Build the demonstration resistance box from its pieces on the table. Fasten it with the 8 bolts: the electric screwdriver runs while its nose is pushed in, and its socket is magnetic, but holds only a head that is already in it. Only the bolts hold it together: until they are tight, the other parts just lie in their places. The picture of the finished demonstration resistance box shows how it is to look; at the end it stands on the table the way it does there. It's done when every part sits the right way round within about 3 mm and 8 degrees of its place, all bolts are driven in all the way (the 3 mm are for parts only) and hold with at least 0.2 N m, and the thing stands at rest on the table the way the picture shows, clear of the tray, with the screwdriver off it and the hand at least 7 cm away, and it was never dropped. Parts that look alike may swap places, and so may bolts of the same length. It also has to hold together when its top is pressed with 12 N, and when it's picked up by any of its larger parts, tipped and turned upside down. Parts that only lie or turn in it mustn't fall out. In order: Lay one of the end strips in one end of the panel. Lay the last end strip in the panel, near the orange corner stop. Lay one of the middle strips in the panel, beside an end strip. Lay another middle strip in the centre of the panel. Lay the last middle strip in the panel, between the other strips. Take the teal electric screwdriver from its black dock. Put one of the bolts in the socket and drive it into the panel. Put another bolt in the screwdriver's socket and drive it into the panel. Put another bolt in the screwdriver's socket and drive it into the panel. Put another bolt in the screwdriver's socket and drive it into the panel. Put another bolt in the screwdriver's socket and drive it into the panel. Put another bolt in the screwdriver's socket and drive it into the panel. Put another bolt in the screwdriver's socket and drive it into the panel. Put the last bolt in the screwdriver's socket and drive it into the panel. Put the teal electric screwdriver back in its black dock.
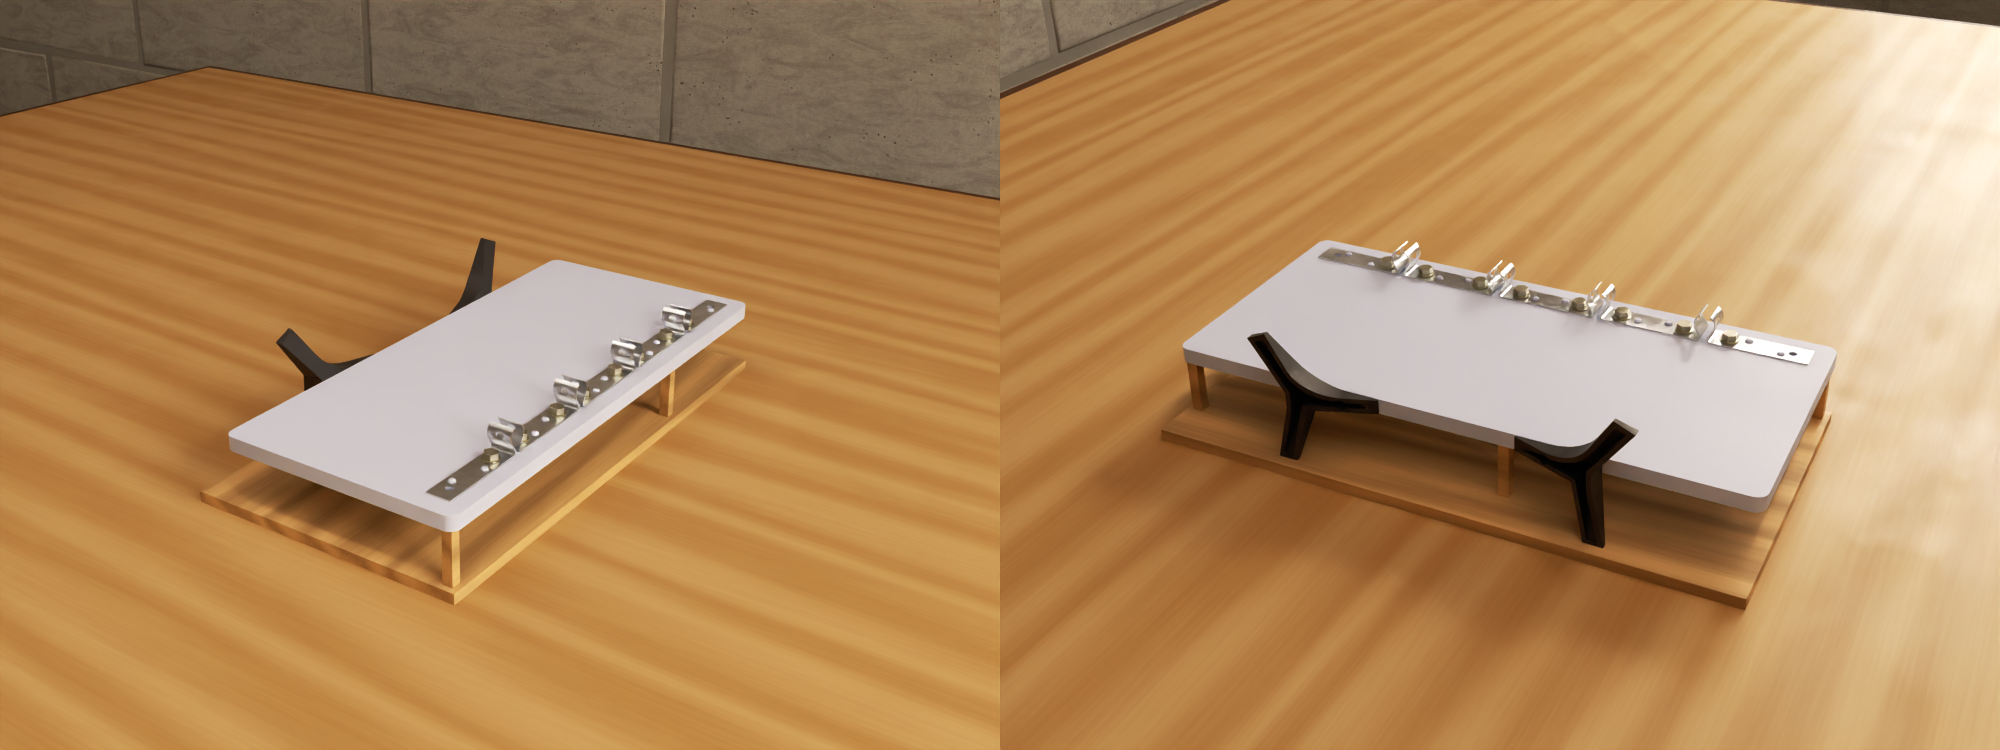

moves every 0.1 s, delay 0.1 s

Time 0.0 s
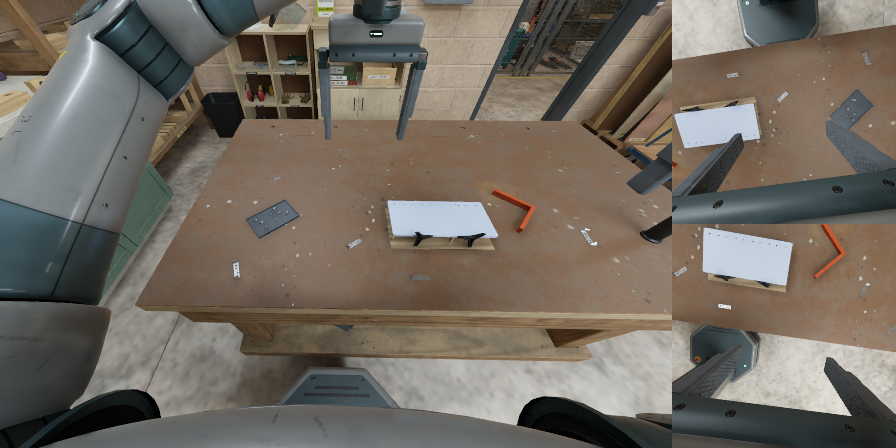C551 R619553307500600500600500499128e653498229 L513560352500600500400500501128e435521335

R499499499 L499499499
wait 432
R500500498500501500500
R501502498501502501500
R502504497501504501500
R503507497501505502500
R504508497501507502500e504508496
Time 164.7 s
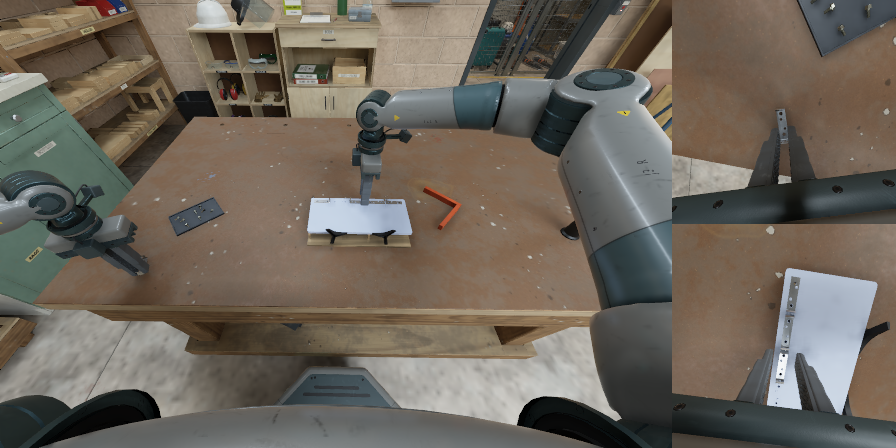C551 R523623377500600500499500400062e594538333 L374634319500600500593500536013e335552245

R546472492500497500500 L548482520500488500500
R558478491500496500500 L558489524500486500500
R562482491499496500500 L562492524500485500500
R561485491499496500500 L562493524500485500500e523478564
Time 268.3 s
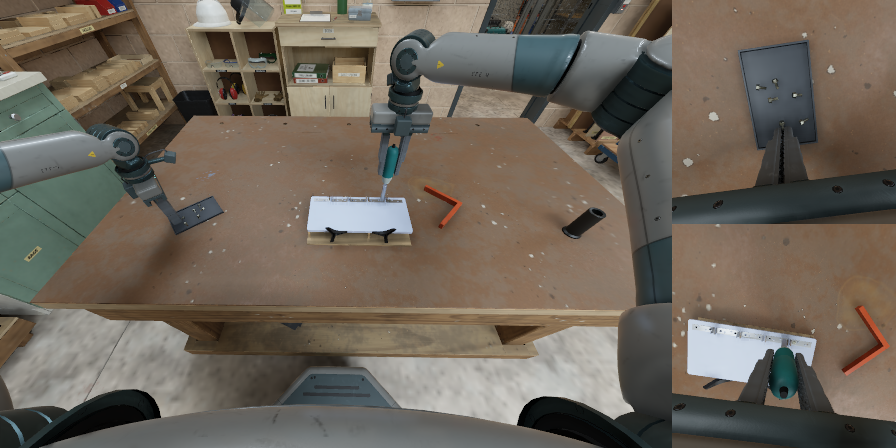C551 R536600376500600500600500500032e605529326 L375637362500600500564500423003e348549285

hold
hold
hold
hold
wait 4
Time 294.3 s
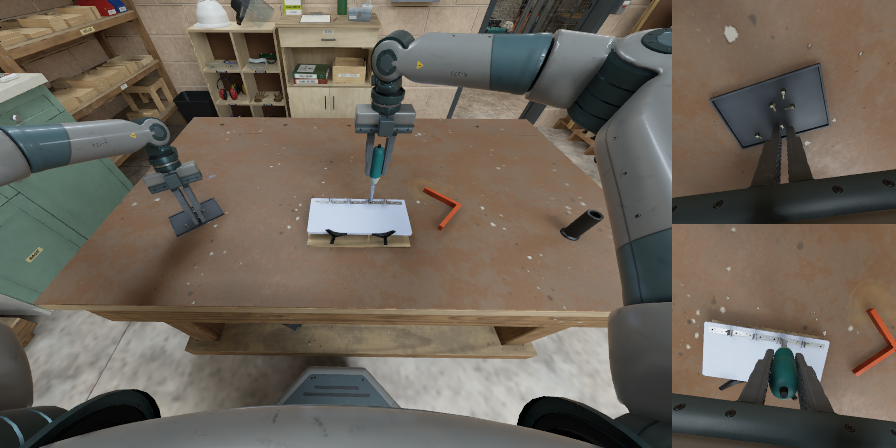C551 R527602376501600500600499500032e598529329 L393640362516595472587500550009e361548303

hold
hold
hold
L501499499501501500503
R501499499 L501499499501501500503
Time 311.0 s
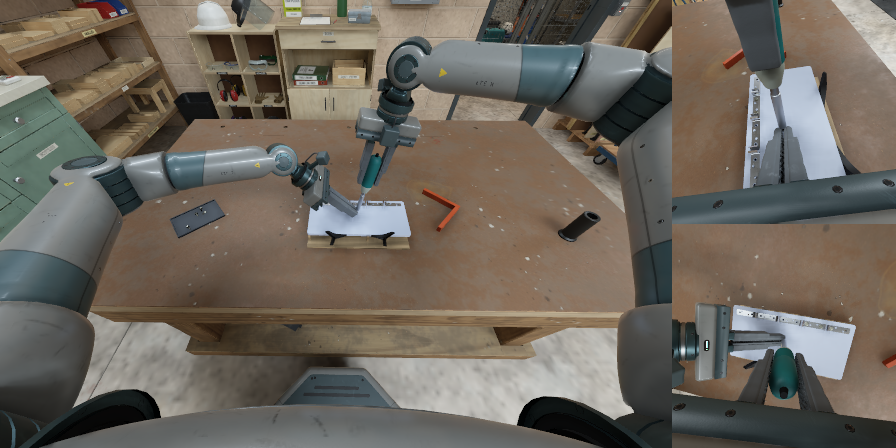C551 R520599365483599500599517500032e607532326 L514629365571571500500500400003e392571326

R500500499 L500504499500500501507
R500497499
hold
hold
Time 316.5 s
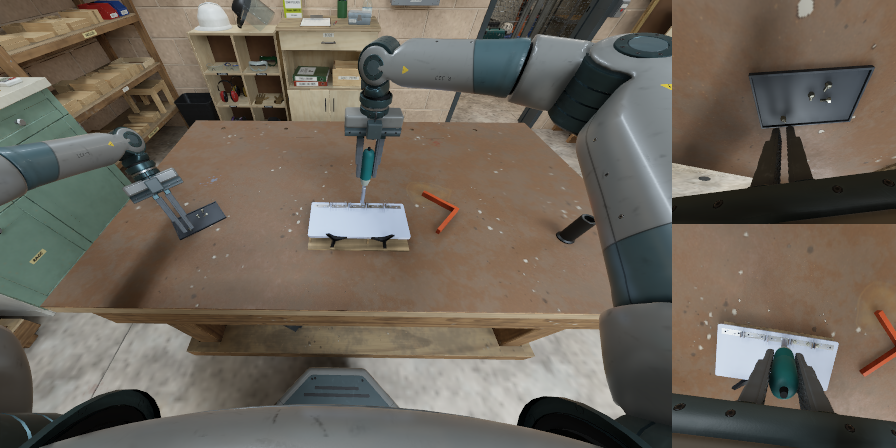C551 R520603377500600500600500500032e593530331 L386639355537585462571501570009e358555299

hold
hold
hold
hold
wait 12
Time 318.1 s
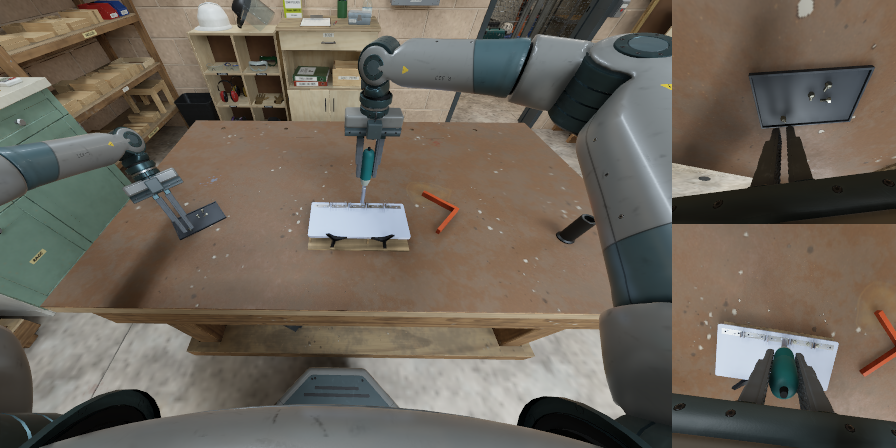C551 R520603377500600500600500500032e593530331 L386639355537585462571501570009e358555299

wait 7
R502499498
R503501497 L501499501500501500500
R504502497 L502502501
L502505501
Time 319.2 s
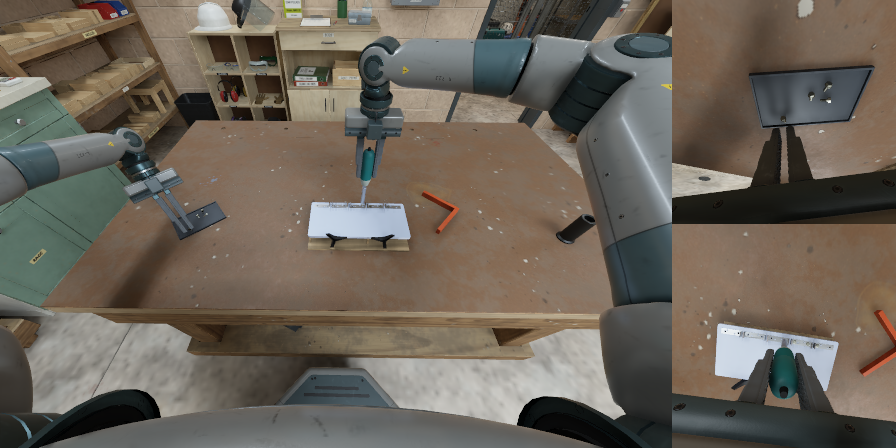C551 R521603377500600500600500500032e594530331 L386639355537585462571501570009e359555300

R502501499 L501507499
R501501499 L500506499
R501502499 L501504499
L501501499
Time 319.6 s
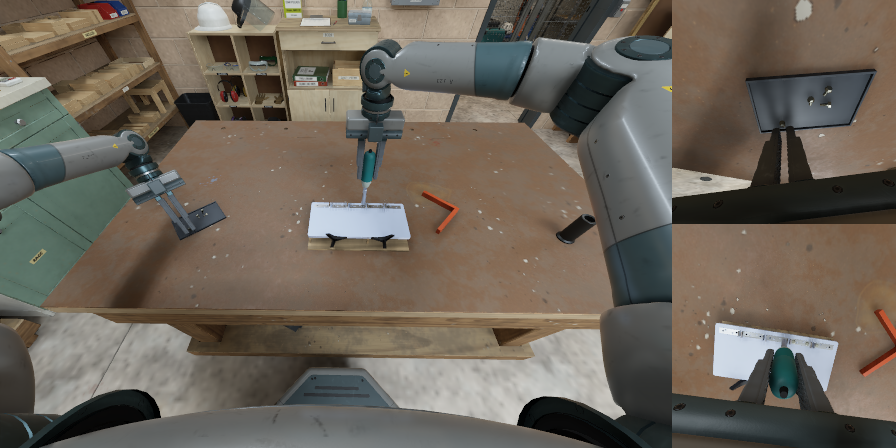C551 R521604376500600500600500500032e594531331 L386642355537585461572501570009e359556301

hold
hold
hold
hold
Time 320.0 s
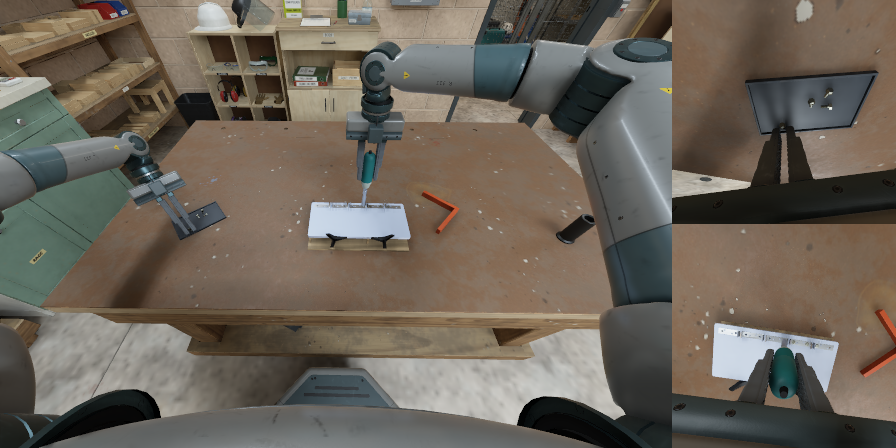C551 R521605376500600500600500500032e594531331 L386642355537585461572501570009e359557301

hold
L501499499500500500503
R500500498 L501499499500500500503
R500503498 L501499499500500500495
R500505498 L500498500
R500505499
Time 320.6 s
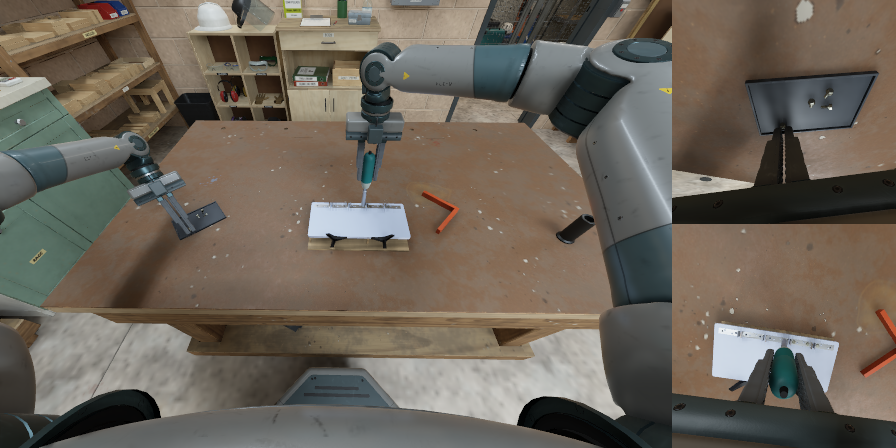C551 R521606376500600500600500500032e594532331 L386642356537584461572501570005e359557301

R500505499 L499498501
R500506499 L499499501
hold
R501504499
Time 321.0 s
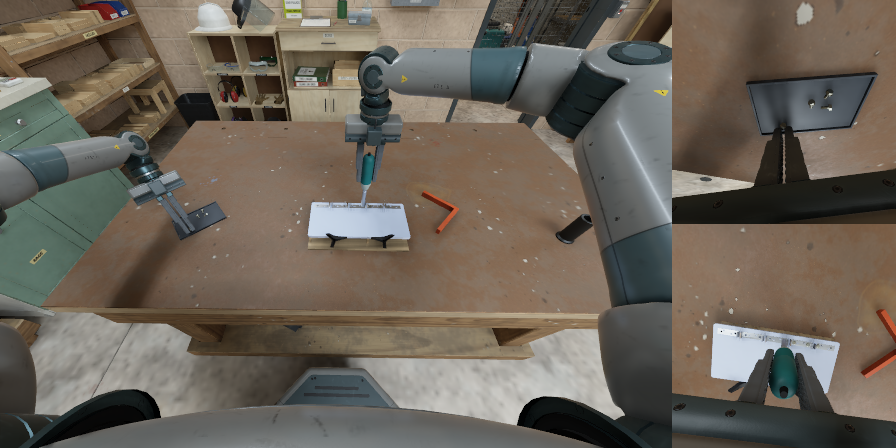C551 R521606377500600500600500500032e593532332 L386642356537584461572501570005e360557302

hold
L501499499500500500495
hold
hold
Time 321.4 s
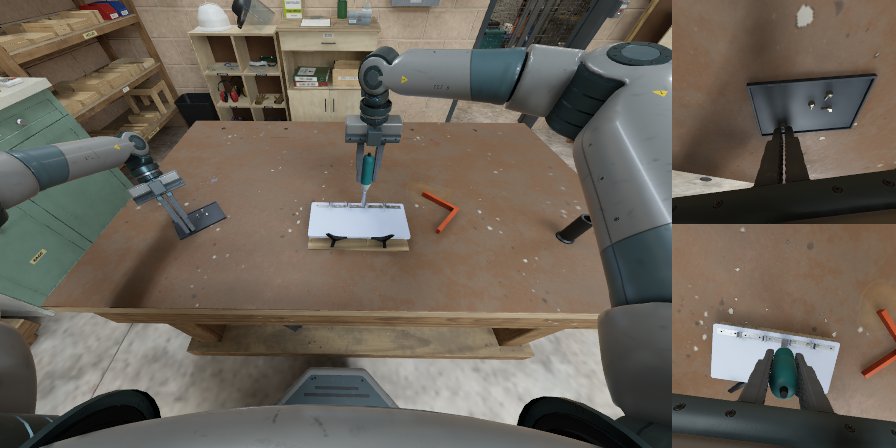C551 R521606377500600500600500500032e593532332 L386642356537584461572501570005e360557302

hold
hold
hold
hold
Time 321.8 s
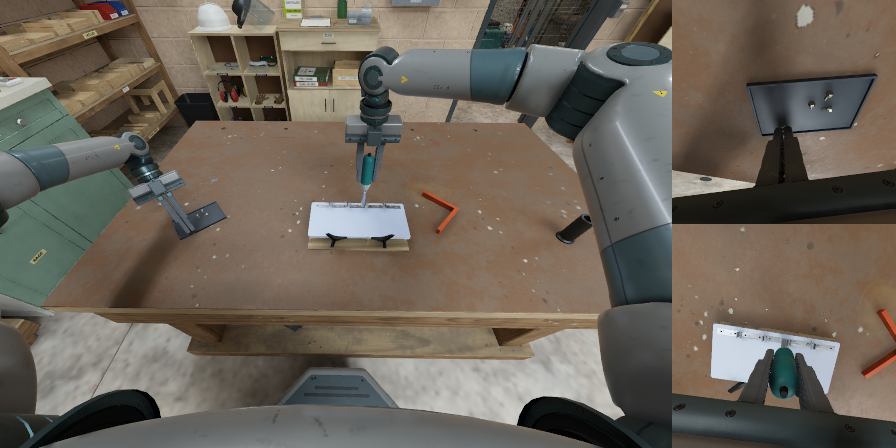C551 R521607377500600500600500500032e593532332 L386642356537584461572501570003e360557302

hold
hold
hold
hold
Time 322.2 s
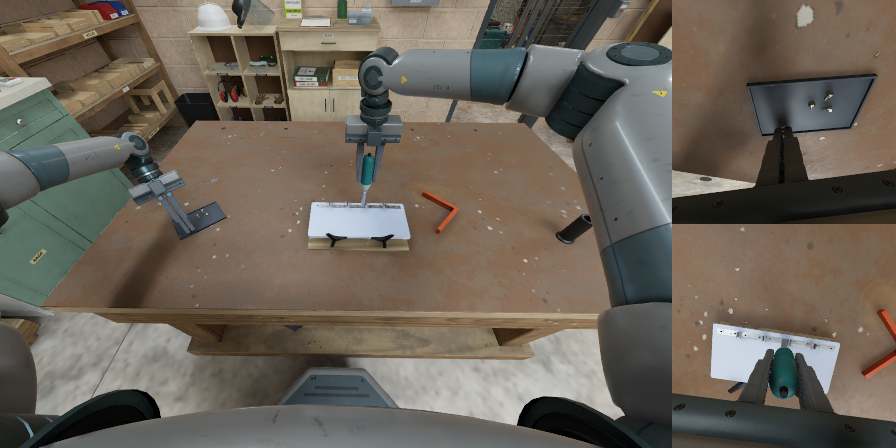C551 R521607377500600500600500500032e593532332 L386642356537584461572501570003e360557302

hold
hold
hold
hold
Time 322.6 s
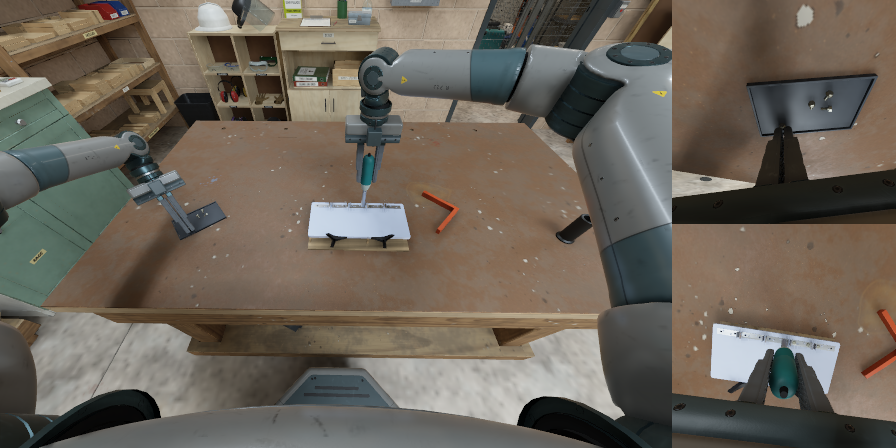C551 R521607377500600500600500500032e593532332 L386642356537584461572501570003e360557302

hold
hold
hold
hold
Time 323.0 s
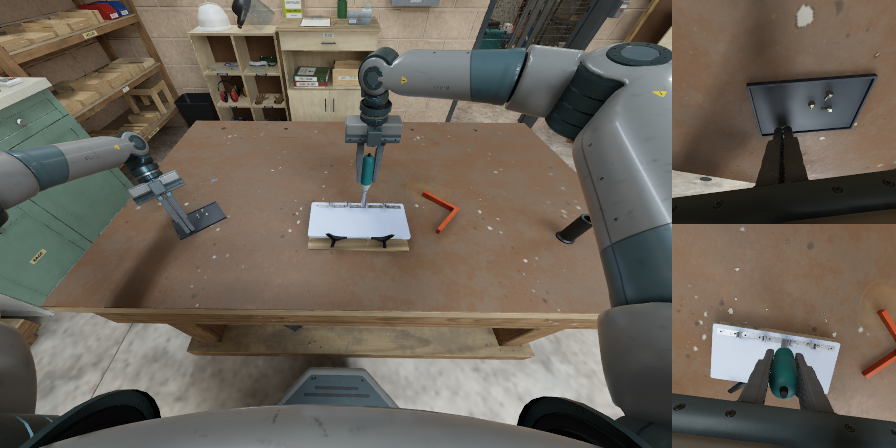C551 R521607377500600500600500500032e593532332 L386642356537584461572501570003e360557302

hold
hold
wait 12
L501498499
L502493499
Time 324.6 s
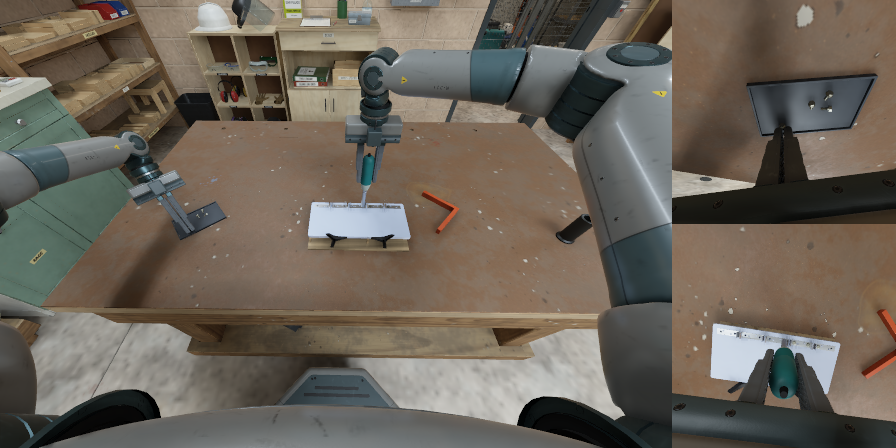C551 R521607377500600500600500500032e593532332 L386642356537584461572501570003e360557302

R500503499 L503487499501501500500
R500504499 L512481499504505497500
R500505499 L523478499507510493500
L540480501512517488500
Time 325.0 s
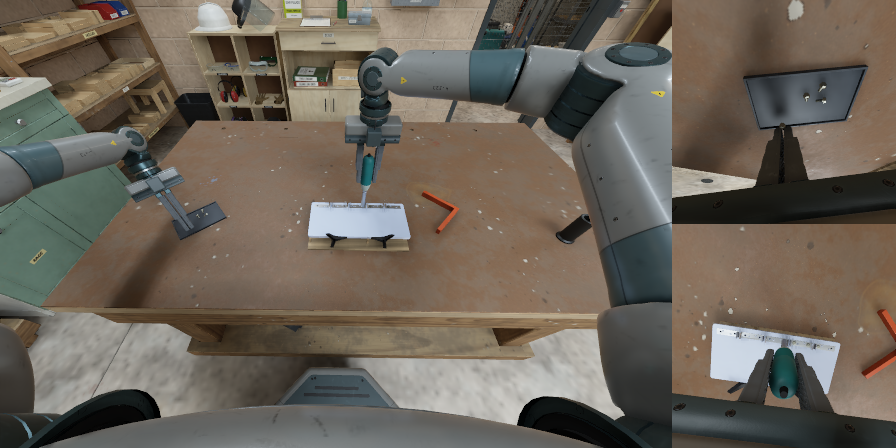C551 R521607377501600500600499500032e593533332 L389637356538585463575496566003e358555300

L552484503516523485500
R501504499 L562488504519527483500
L566490504521528482500
L569491504522529482500e504504505
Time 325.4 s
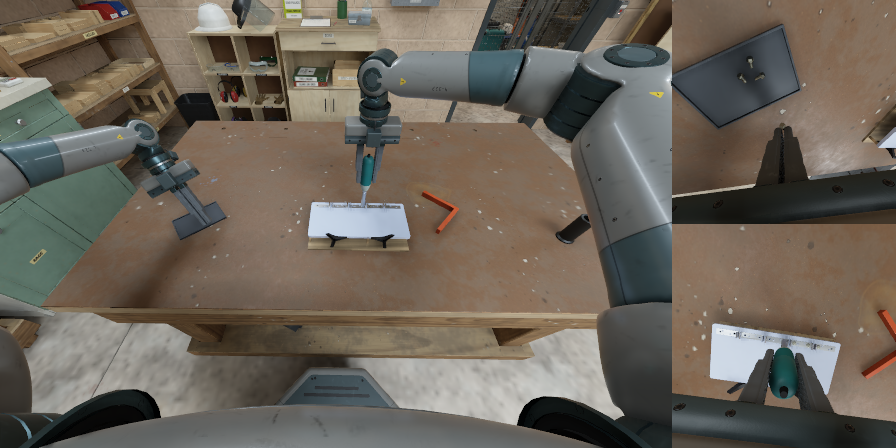C551 R521607377500600500600500501032e593533332 L408633358543585469588470537003e358555299

Re499503501 L571491504523529482500
L571491504524529483500e509506510
L570491504524528483500
L568493504525528484500
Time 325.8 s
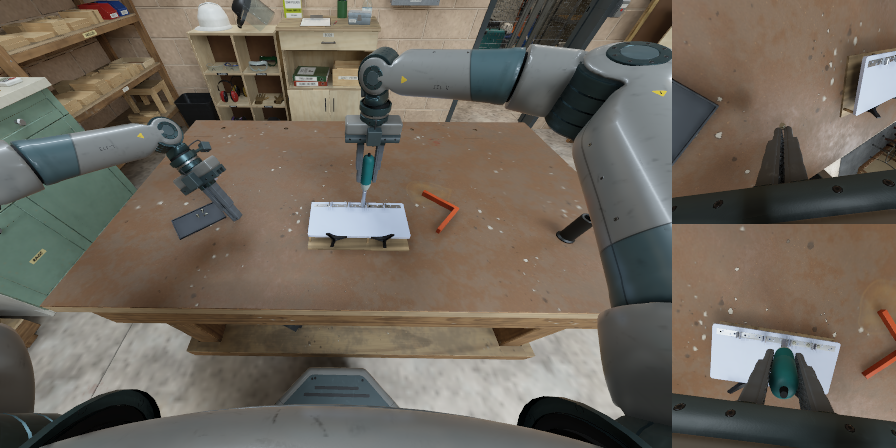C551 R521607377500600500600500500032e593533332 L432630360550583476585448494003e360556302

L567492505526528485500
L568490504527528486500
L569490503527527487500e517510517
L568489502527527487500
